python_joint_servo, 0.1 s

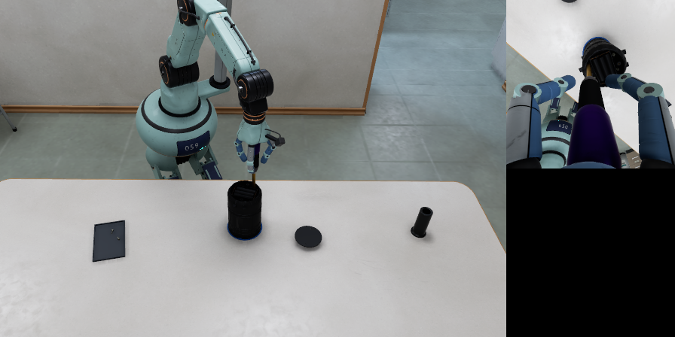R joints 3 19 82 -1 68 99, 517 -32 258, 2 -3 -100, -20 -98 2, 47, tips 0 -32 146, 28 15 146, -26 17 146. Torso joints 205. Base. Camera 1341 -573 1109, -62 41 -66, 54 84 1
arm.servo_j([0.050, 0.328, 1.433, -0.018, 1.178, 1.731])
arm.gripper.move(0.047)
arm.move_thumb(0.000, -0.032, 0.146)
arm.move_index(0.028, 0.015, 0.146)
arm.move_middle(-0.026, 0.017, 0.146)
torso.move(0.205)
base.move(0.000, 0.000, 0.000)

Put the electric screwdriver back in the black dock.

arm.servo_j([0.051, 0.335, 1.467, -0.019, 1.117, 1.732])
arm.gripper.move(0.044)
arm.move_thumb(0.000, -0.030, 0.147)
arm.move_index(0.025, 0.015, 0.147)
arm.move_middle(-0.025, 0.015, 0.147)
